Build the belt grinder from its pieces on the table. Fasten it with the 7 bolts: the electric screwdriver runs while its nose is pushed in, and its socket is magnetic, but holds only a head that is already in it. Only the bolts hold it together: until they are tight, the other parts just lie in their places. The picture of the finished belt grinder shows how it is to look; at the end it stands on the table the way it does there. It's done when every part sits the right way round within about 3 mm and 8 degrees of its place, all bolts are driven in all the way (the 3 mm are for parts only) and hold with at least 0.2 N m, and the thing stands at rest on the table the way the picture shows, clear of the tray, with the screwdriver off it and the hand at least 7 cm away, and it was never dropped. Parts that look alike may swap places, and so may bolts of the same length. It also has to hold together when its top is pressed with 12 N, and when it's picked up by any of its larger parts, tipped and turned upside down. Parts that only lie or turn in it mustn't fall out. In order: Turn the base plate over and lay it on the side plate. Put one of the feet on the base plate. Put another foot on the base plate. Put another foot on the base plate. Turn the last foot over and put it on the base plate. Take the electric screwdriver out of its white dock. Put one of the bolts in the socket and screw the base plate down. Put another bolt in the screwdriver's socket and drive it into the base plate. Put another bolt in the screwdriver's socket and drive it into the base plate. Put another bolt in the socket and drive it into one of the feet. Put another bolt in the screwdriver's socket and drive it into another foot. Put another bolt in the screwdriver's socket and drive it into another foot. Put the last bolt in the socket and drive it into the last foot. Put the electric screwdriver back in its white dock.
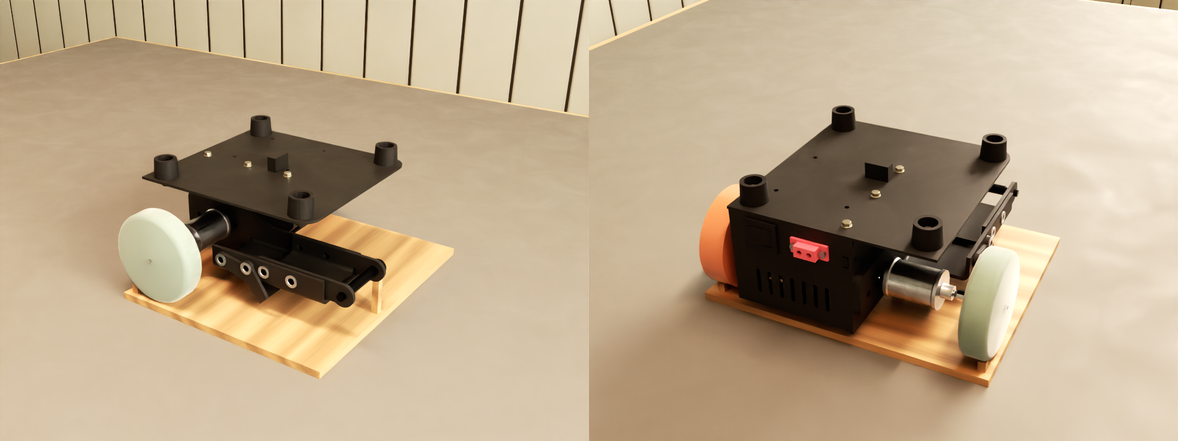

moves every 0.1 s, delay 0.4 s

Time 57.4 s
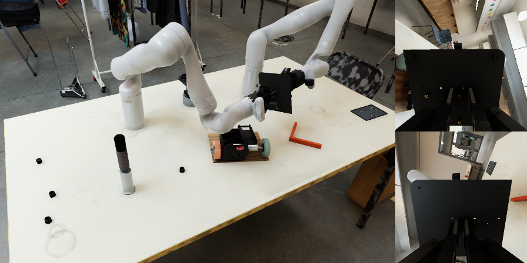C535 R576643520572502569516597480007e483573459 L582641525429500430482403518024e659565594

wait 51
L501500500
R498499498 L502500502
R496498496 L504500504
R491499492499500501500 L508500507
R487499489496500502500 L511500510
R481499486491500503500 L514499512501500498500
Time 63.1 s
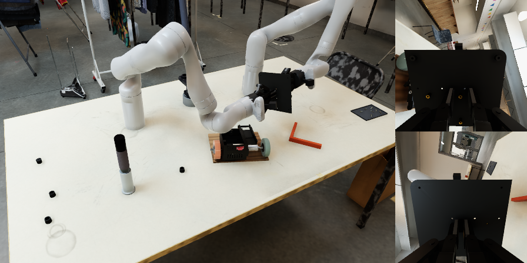C535 R576643520572502569516597480007e482572459 L582641525429500430482403518024e659565594

R478498486487499505500 L515498511502500495500
R475498485482498508500 L517496507504501488500
R473499484478497510500 L517494502506502481500
R472499485477496510500 L516491495508503475500
R472499486477496510500 L515491491510504471500
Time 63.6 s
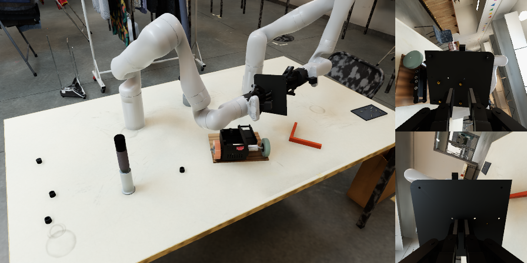C535 R568643514572514568511594469007e475562462 L589641530429504430478404517024e657561600

R472501486477495511500 L516490488512506469500
R472503486477495511500 L516490488512507468500
R473507486477494512500 L516490488512508469500
R474510485478493512500 L515491489513509471500
R475513485478492513500 L514491490513510474500
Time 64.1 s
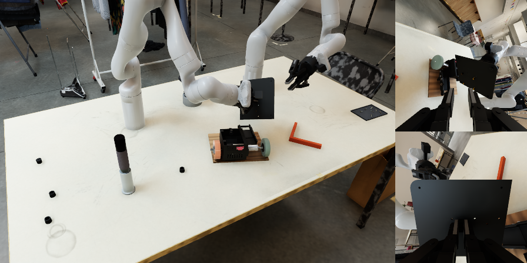C535 R555643507563549561499578438007e467542479 L596638528434539436444418507024e632537601

R475517485478492513500 L513490491513510476500
R477518487478491514500 L513491491513510477500e473495492
R477518486479491514500 L513491491513510478500e478498486
R478517486480491515500 L514492493513511480500
R478517487480490515500 L513492493513511481500
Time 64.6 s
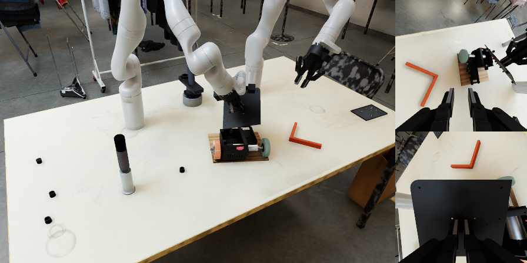C535 R541648500542581541494548412007e462530499 L605633523456579458411454506024e599522602

R480516489482490515500 L513494494514511482500
R482515489485492513500 L511495494515510484500
R487511491489494510500 L510497495513508487500
R491507495492496507500 L506498496509506490500
R496503498495498504500 L503500498506504495500
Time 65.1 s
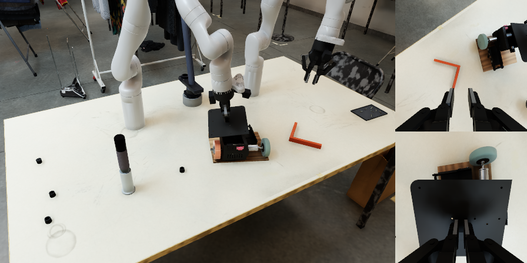C535 R529657494514598514503514401007e467528512 L612628519484597482402487517024e590521597

L501501499
R500500499
hold
hold
hold
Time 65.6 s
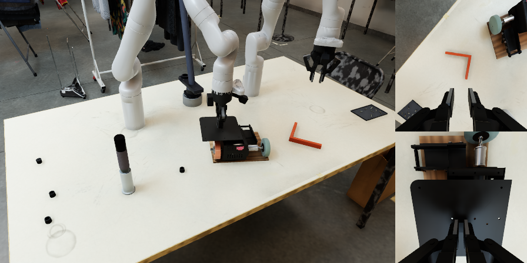C535 R524662491500600500509500400007e473529518 L616626516500600499404501527024e590523588

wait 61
R501498500
R504498500
R509499501
R516500502
R523500503
R529499503e519510503
R531501503
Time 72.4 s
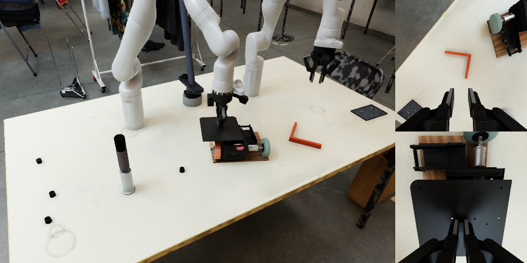C535 R524661491500600500509500400007e473529518 L616626517500600499404500527024e590524587

R528502502
R522504502
R514506502
R508505501
R503504500
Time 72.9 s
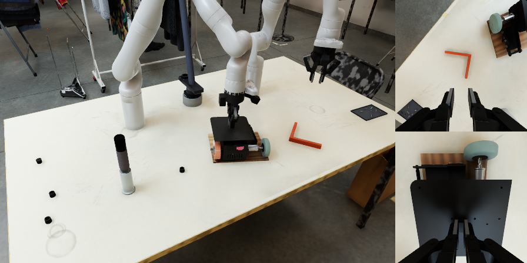C535 R536662492499600500509500400007e482533518 L616626517500600499404500527024e590524587

R501502500
hold
hold
hold
hold
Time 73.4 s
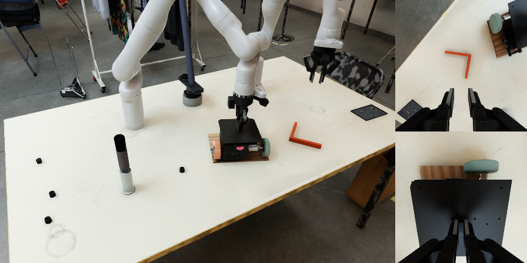C535 R543665492500600500509500400007e488537518 L616626517500600499404500527024e590524587

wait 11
R501501500
R501502500
R500504500
R500503500
R500503500
R501502500
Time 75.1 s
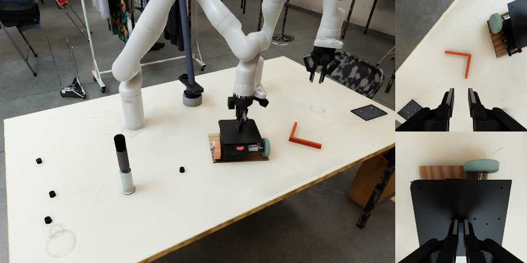C535 R543666492500600500509500400007e488537518 L616626517500600499404500527024e590524587

hold
R500500500
hold
hold
hold
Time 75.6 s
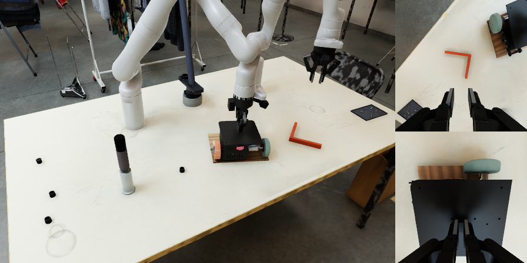C535 R544667492500600500509500400007e489538517 L616626517500600499404500527024e590524587

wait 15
R499500500
hold
hold
hold
hold
hold
hold
hold
hold
hold
hold
hold
hold
hold
hold
R500500500500500500519
hold
hold
hold
hold
hold
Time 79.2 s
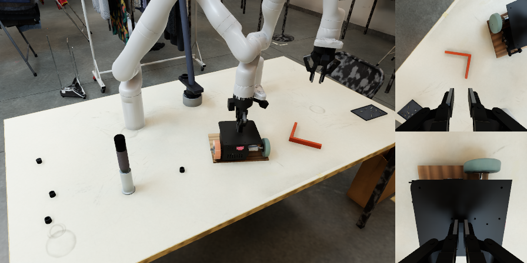C535 R543667492500600500509500400009e488538517 L616626517500600499404500527024e590524587

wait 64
R500498500
R501495500
R500490500
R497486499500502500500
R490485495500505500500
R482485489500509500500
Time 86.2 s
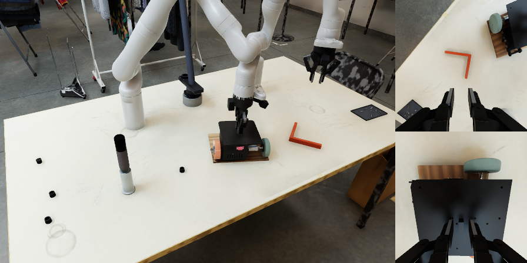C535 R543667492500600500509500400027e488538517 L616626517500600499404500527024e590524587

R471489483500513500500
R465492479500517500500
R459497476500520500500
R457499474500522500540
R457503473500522500540
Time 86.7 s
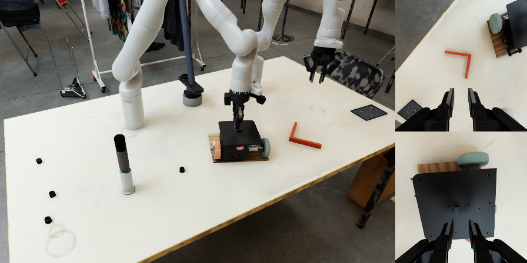C535 R538660489500600500500500400027e483534518 L616626517500600499404500527024e590524587

R459507473500522500540
R461513475500522501540
R462517477500521500536
R462521479500521500500e502504488
R461523478500522500500
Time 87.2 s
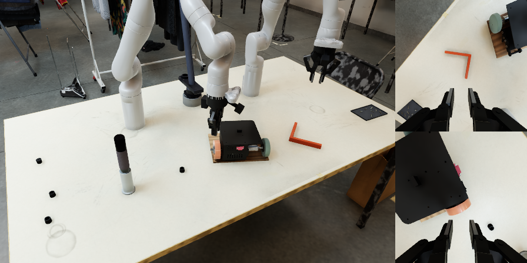C535 R517659477500600500463500407039e472529516 L616626517500600499404500527024e590524587

R465522479500520500500
R469520482500517500500
R478514487500513500500
R483511492500509501500
R492505495499505500500
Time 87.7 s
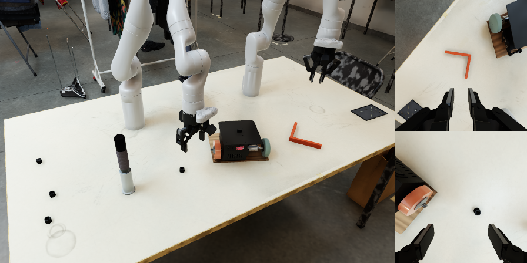C535 R497669465500600500430500428086e471530510 L616626517500600499404500527024e590524587

hold
hold
R500500500
R500500500
hold
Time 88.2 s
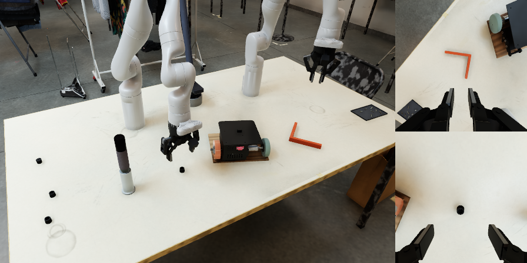C535 R488675460500600500418500442086e471532503 L616626517500600499404500527024e590524587

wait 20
R500500500500500500460
R500503500500500500460
R500507499500500500460
R500515500500500500470
R501521500500500500500
R501523500
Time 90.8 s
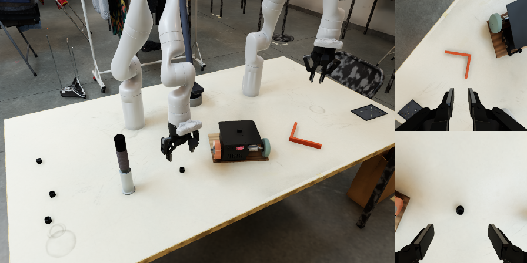C535 R488676460500600500419500442068e471532503 L616626517500600499404500527024e590524587

R501521500
R501517500
R500513501
R500509500
R500506500
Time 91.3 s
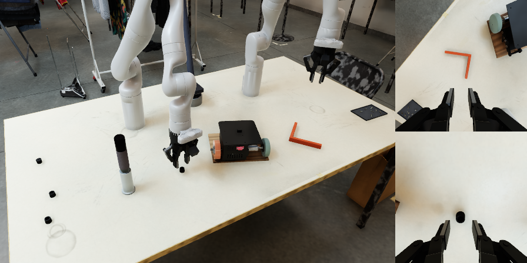C535 R488684460499600500419500442038e475536497 L616626517500600499404500527024e590524587

R500504500
hold
R500500500
hold
R501499499500500500462
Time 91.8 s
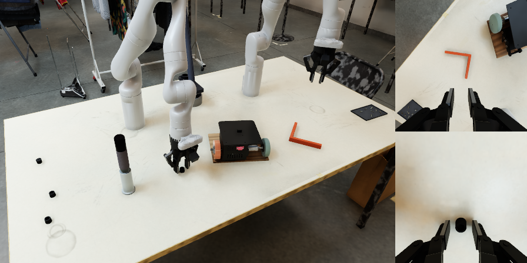C535 R488690460500600500419500442038e478540493 L616626517500600499404500527024e590524587

hold
R500500500
hold
hold
hold
hold
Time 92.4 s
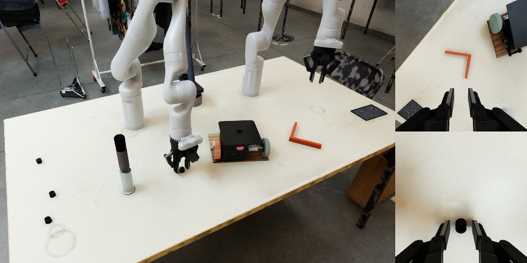C535 R488690460500600500419500442038e478540492 L616626517500600499404500527024e590524587

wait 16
R500498500
R500495500
R502489501500498500500
R505482502500495500500
R512474504500490500500
R518468506500485500500
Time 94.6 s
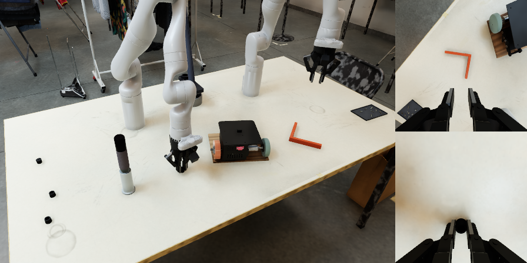C535 R488690460500600500419500442018e478539493 L616626517500600499404500527024e590524587

R525465508500480501500
R529462510500475501500e492488526
R532463513500473501500
R533465514500472500500
R536470516501472500500
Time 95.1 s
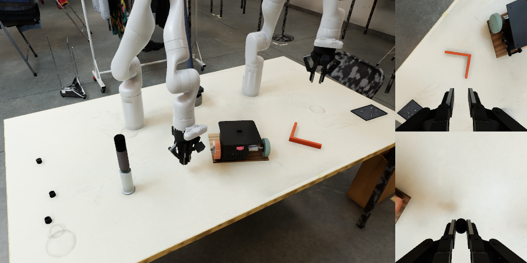C535 R493679462500600500427500431018e474534501 L616626517500600499404500527024e590524587

R540476517501472500500
R542485517500473500500
R541493516500475500500
R534499513501480500500
R525504509501486500500
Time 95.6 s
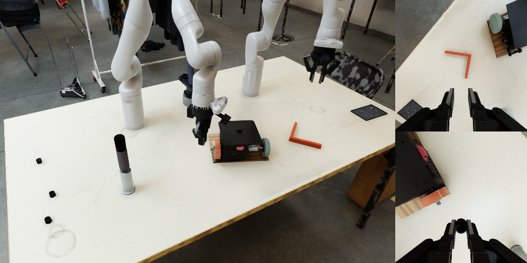C535 R511659469500600500472499404018e470529512 L616626517500600499404500527024e590524587

R515507505500492500500
R507508503500496500500
R502505500
hold
hold
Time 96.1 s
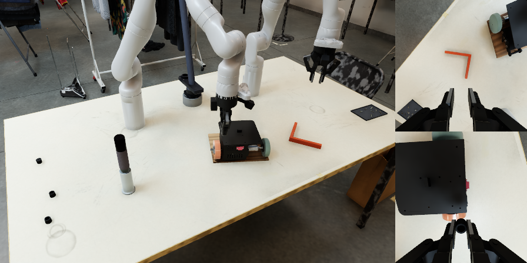C535 R527657475499600500506500400018e476532511 L616626517500600499404500527024e590524587

R500500500
hold
hold
hold
hold
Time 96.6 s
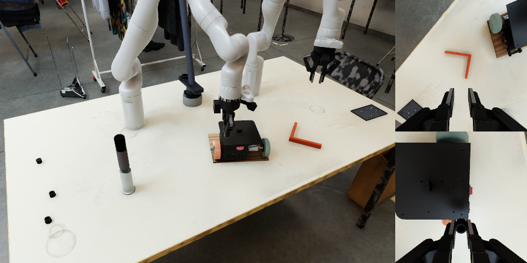C535 R529659475499600500510500400018e477533510 L616626517500600499404500527024e590524587

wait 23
R500502500
R500506500
R500511500
R500513500
R500513500
R500511500
R500507500500500499500
R500504500
R500503500
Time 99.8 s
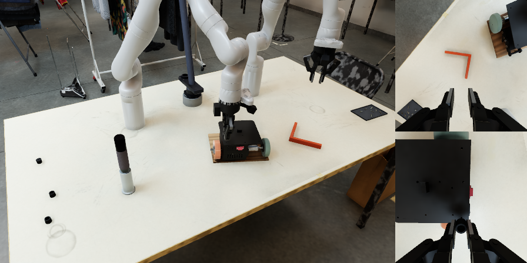C535 R529663475499600500510500400018e479534509 L616626517500600499404500527024e590524587

R500501500500500500514
hold
hold
hold
hold
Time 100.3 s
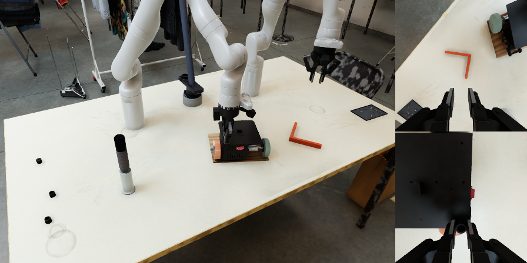C535 R529667475500600500509500400018e481535508 L616626517500600499404500527024e590524587

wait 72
R500498500
R500496500
R499490500
R497484499e493494508
R493475497500501500500
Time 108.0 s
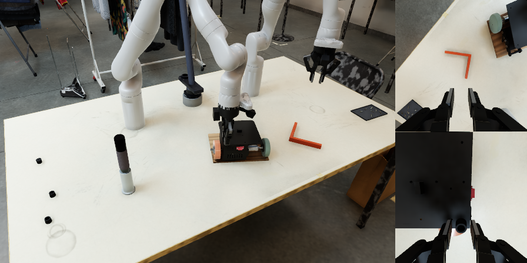C535 R529667475500600500509500400032e481535508 L616626517500600499404500527024e590524587

R487469496500502500500
R480464493500503500500
R474462491500503501500
R471460490500503501500
R471458492500503500500
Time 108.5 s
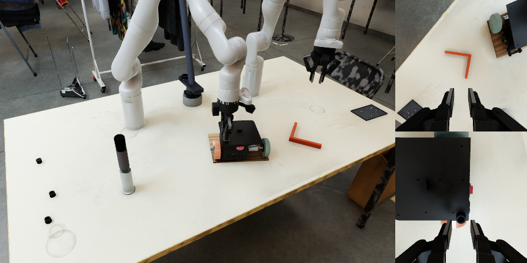C535 R527660475500600500509500400032e477533511 L616626517500600499404500527024e590524587

R470458491500504500500
R471458491501504501500
R469460489501504501500
R467463488500504501500
R462471487500504501500
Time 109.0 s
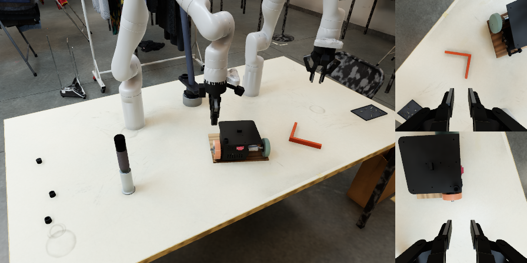C535 R514640471500600499504499400032e461525516 L616626517500600499404500527024e590524587

R459479486501503500500
R454490484501504500500
R452497483500504501500
R451502483500504501500
R450502483500503500500
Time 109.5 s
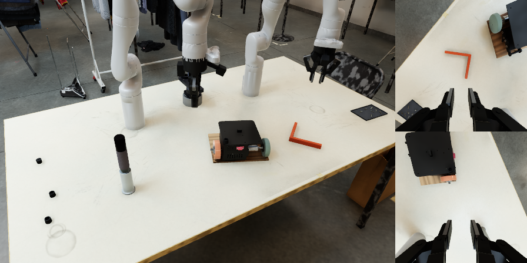C535 R498620466500600499497499400032e446520522 L616626517500600499404500527024e590524587

R450501483500503500500
R450499484500504501500
R451499484500504501500
R451499484500504500500
R451500483500504500500
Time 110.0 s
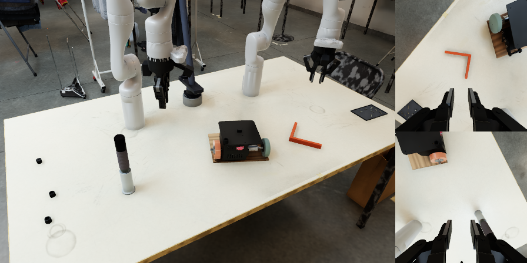C535 R472618457500600500490500400032e438519525 L616626517500600499404500527024e590524587

R451499481500504501500
R451499481500504501500
R450498482500504500500
R449499484500504500500
R450500485500503500506e504504479
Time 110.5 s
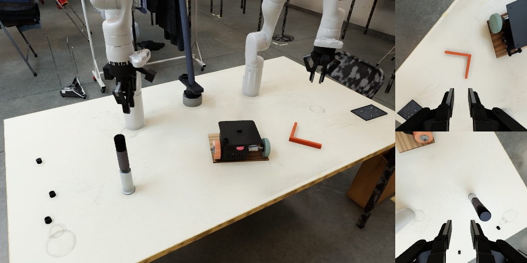C535 R446617449500600500484500401032e435519524 L616626517500600499404500527024e590524587

R452505485500503501500
R457513486500504501500
R463524487500504501500
R468534490499504500500
R473541493499504500500
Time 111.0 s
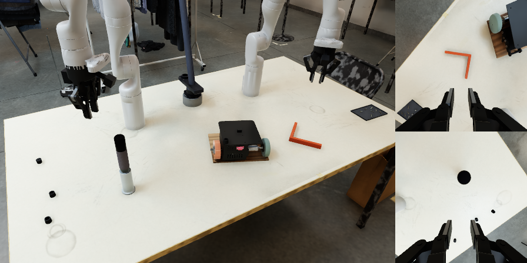C535 R420617440500600500477500403034e436520515 L616626517500600499404500527024e590524587

R476545494499504500500
R478547494499503500500
R478548494499504500500
R478547494499504501500
R478547494500504501500
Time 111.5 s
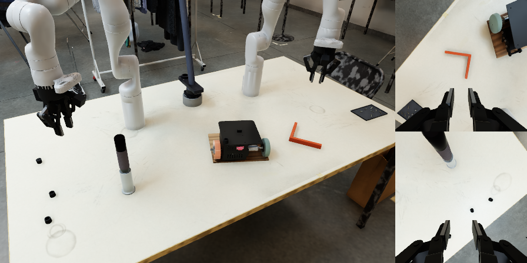C535 R401630435499600500471500404038e435524500 L616626517500600499404500527024e590524587

R478547492500503500500e488521464
R478548491499503500500
R479544491499503500500
R482539494499503500500
R486529495499503500500
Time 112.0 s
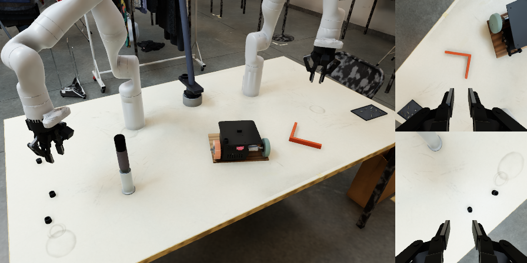C535 R389655432499600500464500407038e431532482 L616626517500600499404500527024e590524587

R491520497
R495510497499501500500
hold
R500500499
hold
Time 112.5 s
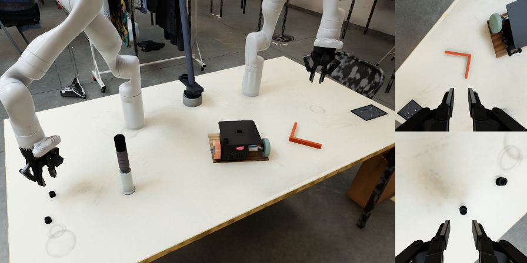C535 R378676428499600501459500409038e422544467 L616626517500600499404500527024e590524587

hold
hold
R500500500
hold
hold
hold
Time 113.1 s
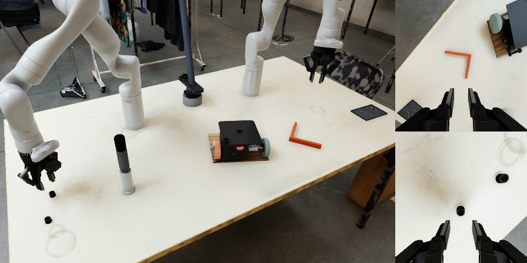C535 R377679428499600500458500409038e420546465 L616626517500600499404500527024e590524587

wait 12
R501502500
R502505499
R503511500e502506493
R503515500
R503517501
R502515500
R501513500
R500510500
R500507500
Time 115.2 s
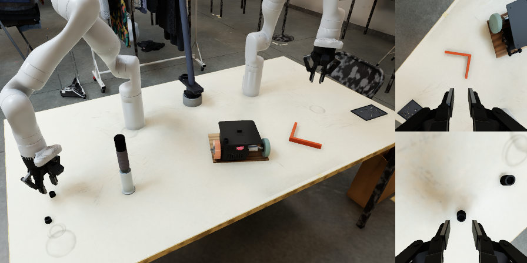C535 R378684427499600500459500409038e420548463 L616626517500600499404500527024e590524587

R501505500
R501504500
hold
hold
R500499500500500500462
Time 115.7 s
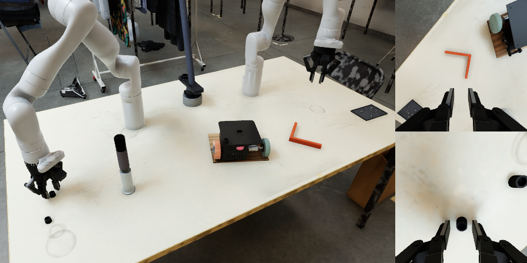C535 R379690427499600500458500409038e419551460 L616626517500600499404500527024e590524587

hold
hold
hold
hold
hold
